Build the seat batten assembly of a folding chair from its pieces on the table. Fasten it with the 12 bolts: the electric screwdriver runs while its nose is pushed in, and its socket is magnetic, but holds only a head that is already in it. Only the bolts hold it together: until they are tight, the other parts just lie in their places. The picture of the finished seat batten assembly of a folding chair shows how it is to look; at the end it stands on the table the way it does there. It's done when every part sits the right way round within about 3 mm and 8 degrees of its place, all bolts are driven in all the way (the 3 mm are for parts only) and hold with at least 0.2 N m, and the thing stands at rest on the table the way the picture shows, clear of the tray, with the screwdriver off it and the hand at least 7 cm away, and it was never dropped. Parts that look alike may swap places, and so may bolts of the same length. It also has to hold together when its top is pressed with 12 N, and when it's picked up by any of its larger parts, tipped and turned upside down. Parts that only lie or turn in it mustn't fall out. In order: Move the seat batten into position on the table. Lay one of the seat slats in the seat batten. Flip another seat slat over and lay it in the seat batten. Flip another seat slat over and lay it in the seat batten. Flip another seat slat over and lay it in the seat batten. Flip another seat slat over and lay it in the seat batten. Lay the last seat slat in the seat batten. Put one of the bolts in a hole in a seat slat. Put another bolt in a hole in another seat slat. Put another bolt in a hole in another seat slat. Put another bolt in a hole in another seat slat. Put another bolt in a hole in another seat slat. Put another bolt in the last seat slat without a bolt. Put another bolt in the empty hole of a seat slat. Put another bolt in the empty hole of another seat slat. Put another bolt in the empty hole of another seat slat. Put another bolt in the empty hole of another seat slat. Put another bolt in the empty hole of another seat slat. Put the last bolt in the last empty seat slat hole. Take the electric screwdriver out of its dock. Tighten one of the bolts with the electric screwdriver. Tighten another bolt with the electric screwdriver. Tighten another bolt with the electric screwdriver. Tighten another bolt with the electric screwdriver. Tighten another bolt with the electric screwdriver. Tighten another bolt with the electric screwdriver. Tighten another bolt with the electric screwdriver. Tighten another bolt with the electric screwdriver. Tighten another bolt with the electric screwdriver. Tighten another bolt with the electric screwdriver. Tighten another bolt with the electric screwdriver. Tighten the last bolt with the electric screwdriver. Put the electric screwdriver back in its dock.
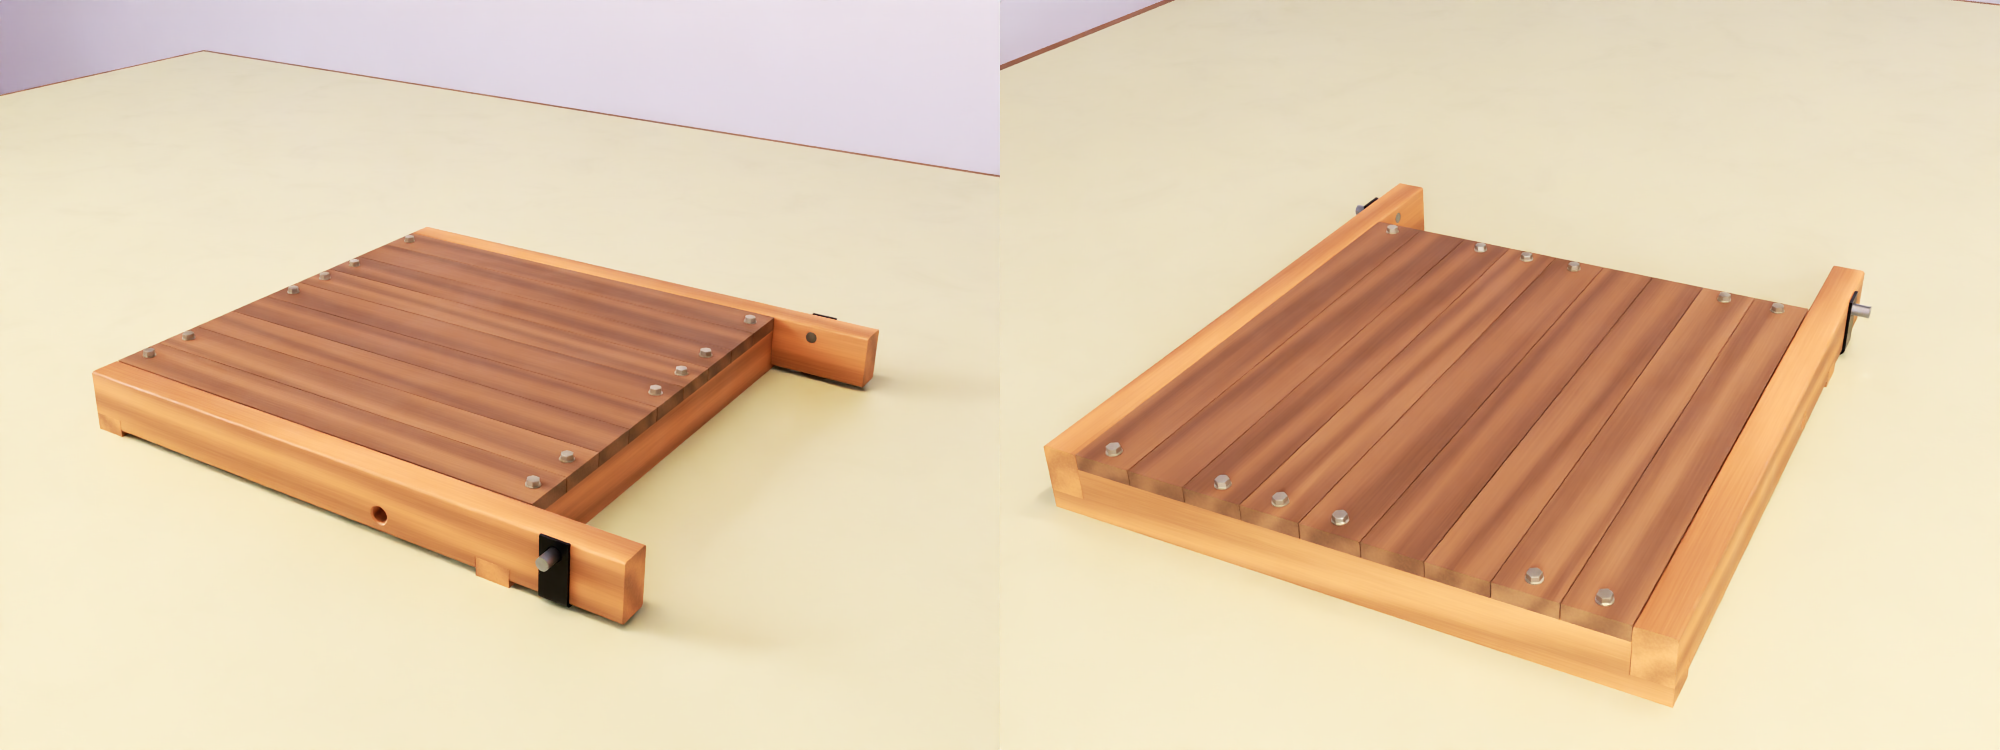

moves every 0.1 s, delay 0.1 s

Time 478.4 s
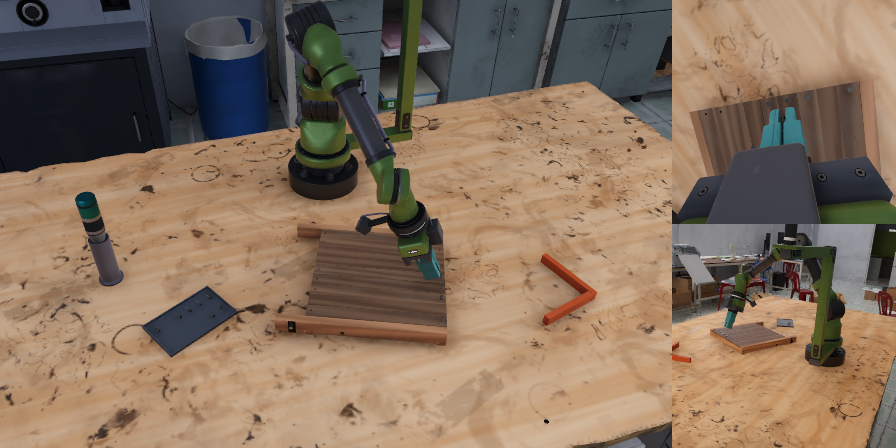C539 R545696456534594507488512401006e491597506

R511501524503497527500
R511501524502498527500
R512501523501498527500
R512501523499497527500
R512501523498497526500
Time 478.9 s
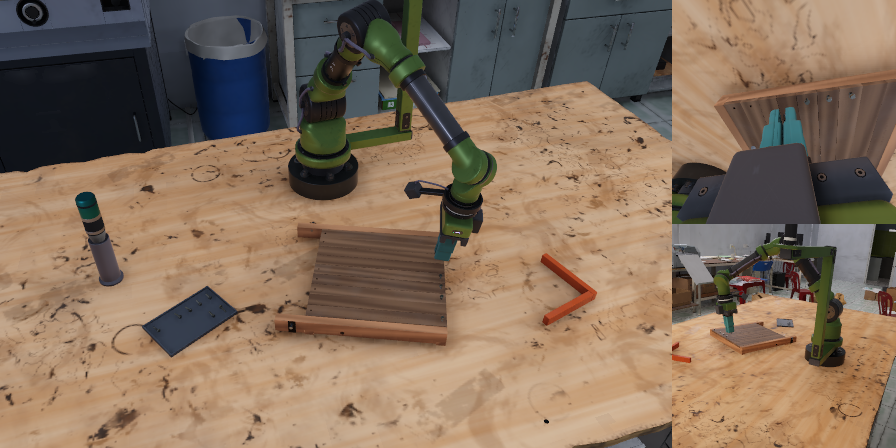C539 R551696469484598513486511402006e514599509

R513501522497497525500
R511504519497498521500
R508508515497498515500
R505509509498499509500
R502509504
